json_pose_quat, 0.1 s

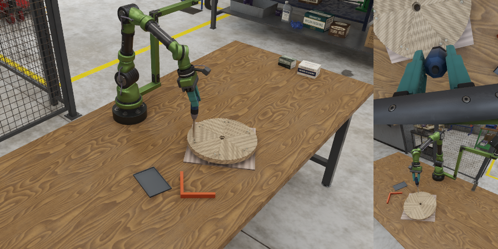R 403 16 240, 27 15 -95, 47 -88 0, 31. Camera 1272 -1065 1079, -53 63 -57, 76 65 2
{"arm": {"position": [0.403, 0.016, 0.240], "rotation": [0.039, -0.958, -0.240, -0.149], "gripper": 0.031}}

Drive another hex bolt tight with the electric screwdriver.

{"arm": {"position": [0.407, 0.013, 0.237], "gripper": 0.000}}
